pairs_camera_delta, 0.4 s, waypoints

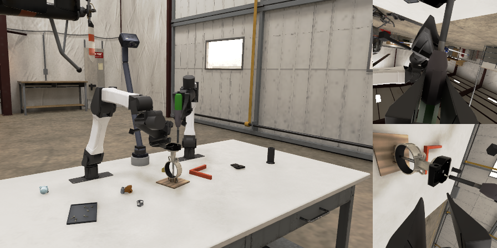R -96 78 1311, 61 43 67, 10 -88 47, 40. L -36 -29 1374, -30 43 -85, 95 6 -30, 30. Camera 511, 2 -99 -17

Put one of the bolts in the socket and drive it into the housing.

R: rotation rx=+0.1 ry=+0.1 rz=+0.1 | L: position x=+2 y=+0 z=+0 rotation rx=+0.1 ry=+0.1 rz=+0.1 grip=-10
